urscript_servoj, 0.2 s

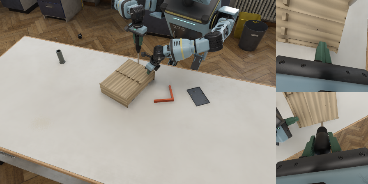R joints 137 36 -85 100 105 -101 69, 499 -163 270, 2 0 -100, -6 -100 0, 36. L joints 134 10 -113 78 120 -56 144, 556 -41 110, -2 -34 -94, -100 6 0, 0. Torso joints 354. Base. Camera 1454 501 1107, -54 -38 -75, -56 83 -2
servoj([2.3912, 0.6328, -1.4816, 1.7463, 1.8313, -1.7681, 1.2108]) # right
rq_move(172) # right
servoj([2.3335, 0.1714, -1.9732, 1.3616, 2.0932, -0.9761, 2.5129]) # left
rq_move(255) # left
set_torso([0.354])
set_base([0.000, 0.000, 0.0000])

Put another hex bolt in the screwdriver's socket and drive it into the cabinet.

servoj([2.3915, 0.6291, -1.4821, 1.7458, 1.8322, -1.7707, 1.2139]) # right
rq_move(255) # right
servoj([2.3337, 0.1718, -1.9733, 1.3624, 2.0931, -0.9758, 2.5133]) # left
set_base([0.000, 0.000, 0.0003])
